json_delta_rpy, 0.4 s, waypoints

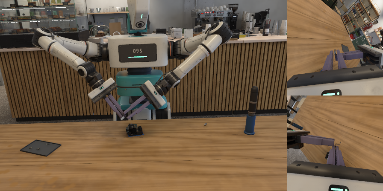R 449 -64 129, 21 59 -78, 42 -78 -47, 3. L 466 -38 142, 42 -78 -46, -22 -58 78, 16. Base. Camera 1406 72 552, -94 -4 -33, -3 100 -4

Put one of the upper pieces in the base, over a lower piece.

{"right": {"position": {"x": 0.0, "y": 0.2, "z": -0.4}, "grip": 0.03}, "left": {"position": {"x": 6.2, "y": -8.7, "z": -5.4}, "rotation": {"roll": -0.2, "pitch": -0.4, "yaw": -0.5}}}
